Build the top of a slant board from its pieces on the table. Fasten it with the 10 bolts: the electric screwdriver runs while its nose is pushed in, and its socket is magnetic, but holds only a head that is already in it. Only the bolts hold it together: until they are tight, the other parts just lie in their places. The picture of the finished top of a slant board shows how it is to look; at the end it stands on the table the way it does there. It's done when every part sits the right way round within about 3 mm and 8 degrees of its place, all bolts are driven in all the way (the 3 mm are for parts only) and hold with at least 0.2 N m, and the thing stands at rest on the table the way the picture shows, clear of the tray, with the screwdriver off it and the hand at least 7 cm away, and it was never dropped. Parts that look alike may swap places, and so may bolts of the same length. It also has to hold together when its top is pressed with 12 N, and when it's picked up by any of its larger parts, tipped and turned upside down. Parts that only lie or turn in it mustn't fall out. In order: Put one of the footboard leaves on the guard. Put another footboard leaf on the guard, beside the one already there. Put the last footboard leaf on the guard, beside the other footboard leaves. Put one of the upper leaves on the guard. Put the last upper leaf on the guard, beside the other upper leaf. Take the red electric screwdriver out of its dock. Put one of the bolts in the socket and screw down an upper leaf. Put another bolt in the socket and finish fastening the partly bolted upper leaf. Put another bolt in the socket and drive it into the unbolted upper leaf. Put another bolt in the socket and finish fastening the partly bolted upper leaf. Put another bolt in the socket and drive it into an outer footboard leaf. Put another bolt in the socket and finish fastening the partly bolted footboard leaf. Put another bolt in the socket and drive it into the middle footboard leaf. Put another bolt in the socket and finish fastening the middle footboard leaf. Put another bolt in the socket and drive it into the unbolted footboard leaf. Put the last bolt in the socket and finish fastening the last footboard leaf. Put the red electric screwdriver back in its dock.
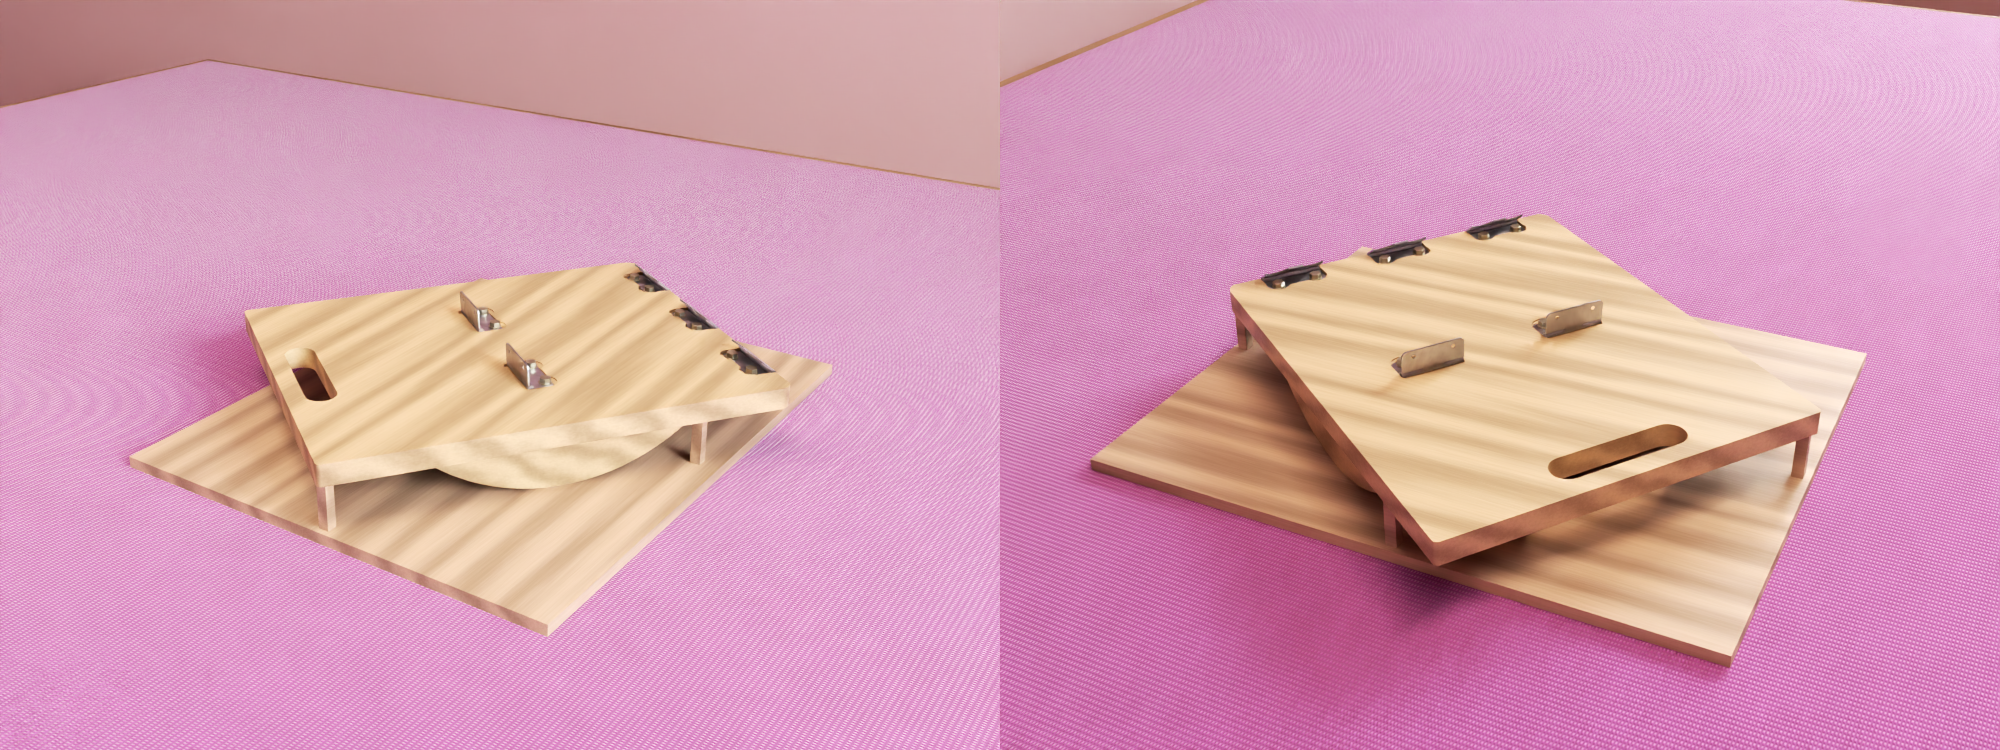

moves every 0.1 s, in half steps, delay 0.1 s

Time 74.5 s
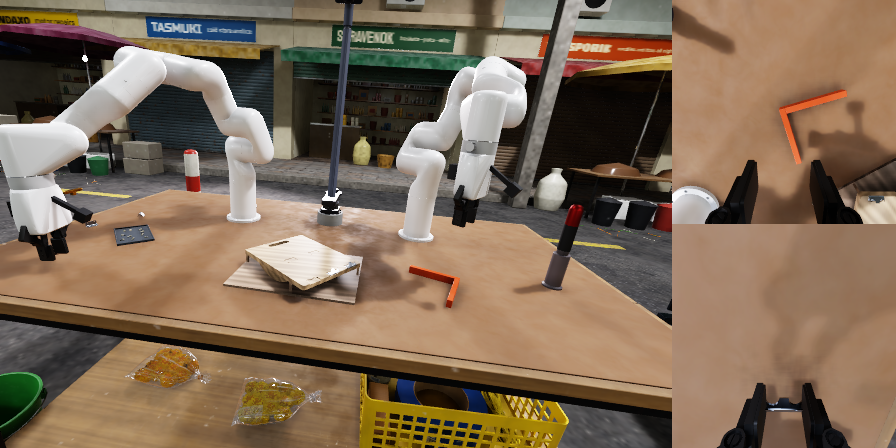C519 R338588423506600503503503400031e395479492 L584554434500600500430500429046e614466533

R595470518513492471500
R605474519513490467500
R608476521513492464500e510492505
R607478519512492465500
R610482520512492465500
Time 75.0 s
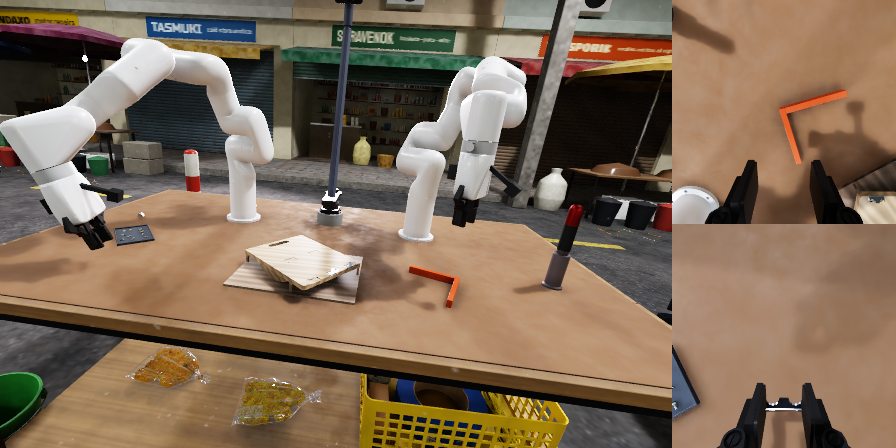C519 R365581427533593514513511401031e398474496 L584554434500600500430500429046e614466533

R606482520512492465500
R606484520512492465500
R608486521512492465500
R608488521510492466500
R607492522509494464500
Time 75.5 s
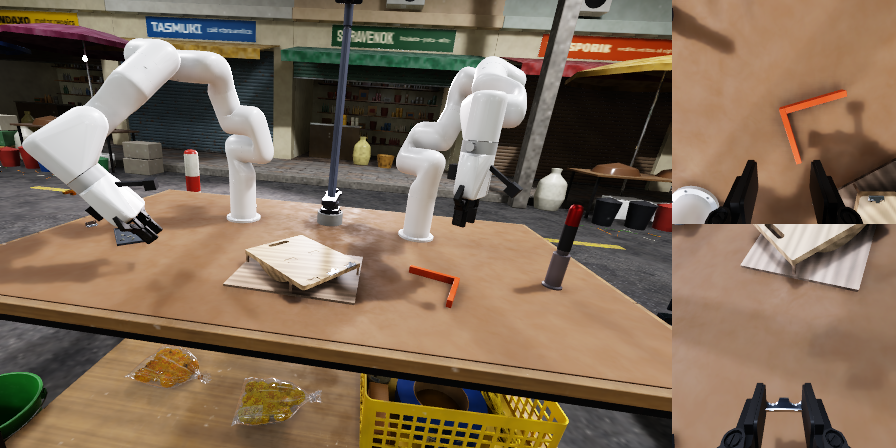C519 R394576432558577526524514404031e400473497 L584554434500600500430500429046e614466533

R606496520509496464500
R607498519509496464500
R606498518507494465500
R605500519507496465500
R605504519506496464500e507518477
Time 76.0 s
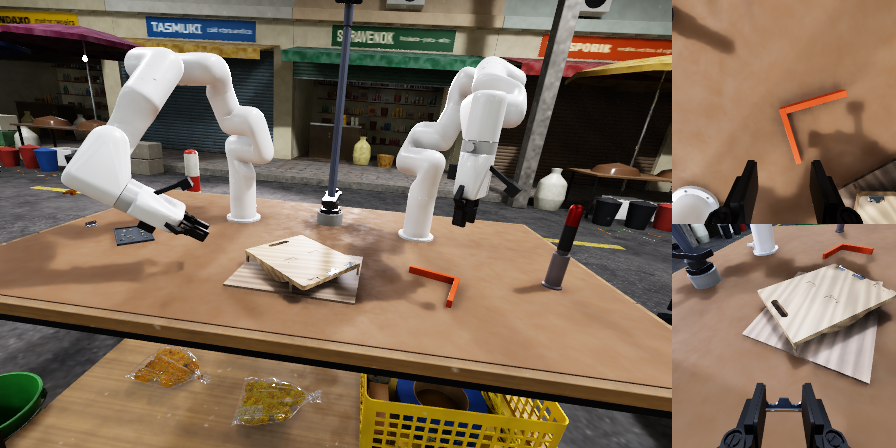C519 R423575437578553534534511406031e400475495 L584554434500600500430500429046e614466533

R600504519505496466500
R603506520507498465500
R597510518505500466500
R595514518506498468500
R583516513504498472500
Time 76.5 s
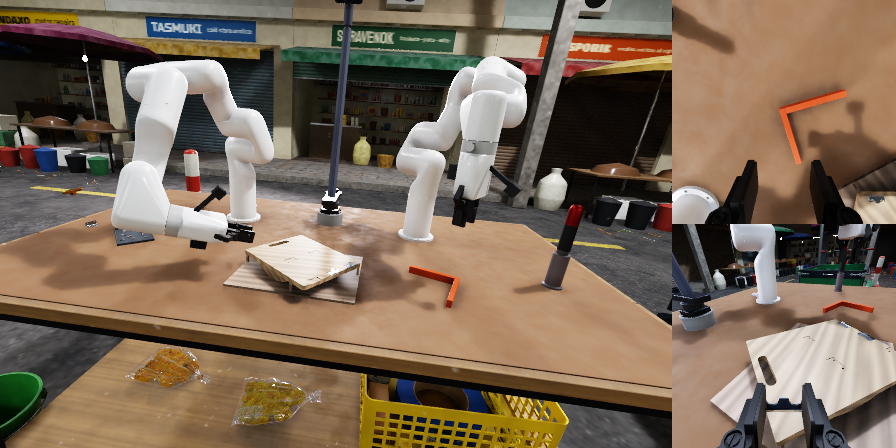C519 R451577442589524539539504408031e401481488 L584554434500600500430500429046e614466533

R558522512502500480500
R534524505502502487500
R518524503
R504520500
R499512498
